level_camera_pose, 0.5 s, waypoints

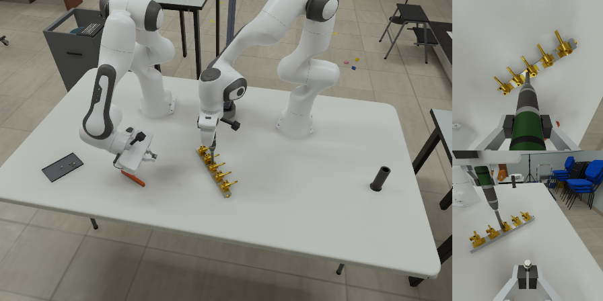R -270 929 857, 93 34 -17, -19 4 -98, 3. L -41 872 926, 0 100 1, -16 1 -99, 31. Camera 1075, 1 72 70, 100 -2 0
R432732464593534483481504402003 L490718482500600501484501401031

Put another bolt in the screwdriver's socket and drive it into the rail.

R445730463596521482482500402000 L490719482500600500484500401000
